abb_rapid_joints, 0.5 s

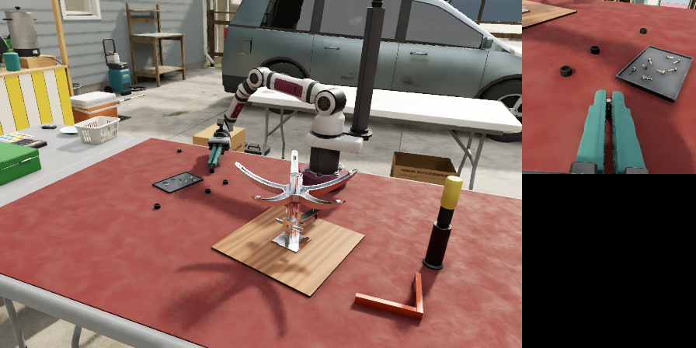R joints 108 77 71 19 109 -5, 79 -399 33, 92 22 -32, 21 -98 -4, 6. Camera 1217 218 557, -86 -32 -40, -36 93 3
MoveAbsJ [107.9,76.6,70.9,19.0,109.0,-5.1], vmax, fine, tool0;
g_MoveTo 5.9;

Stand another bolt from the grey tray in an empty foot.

MoveAbsJ [107.8,77.1,70.9,19.5,108.3,-5.2], vmax, fine, tool0;
g_MoveTo 0.0;
